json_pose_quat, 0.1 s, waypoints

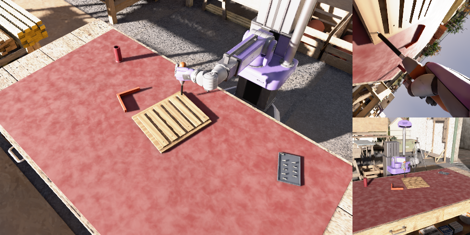R 544 -190 168, -64 -76 -11, 76 -61 -22, 0, tips 36 65 102, 19 32 73, 6 29 74, -8 26 69, -20 27 70. Base. Camera 1391 502 1092, -48 -41 -77, -64 77 0
{"arm": {"position": [0.544, -0.190, 0.168], "rotation": [0.212, 0.636, 0.389, -0.632], "gripper": 0.000, "thumb": [0.036, 0.065, 0.102], "index": [0.019, 0.032, 0.073], "middle": [0.006, 0.029, 0.074], "ring": [-0.008, 0.026, 0.069], "little": [-0.020, 0.027, 0.070]}, "base": [0.000, 0.000, 0.000]}

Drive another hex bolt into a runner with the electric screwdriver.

{"arm": {"position": [0.545, -0.189, 0.170], "rotation": [0.211, 0.635, 0.389, -0.632], "thumb": [0.034, 0.071, 0.099], "index": [0.021, 0.031, 0.061], "middle": [0.006, 0.029, 0.072], "ring": [-0.008, 0.029, 0.051], "little": [-0.017, 0.027, 0.051]}}
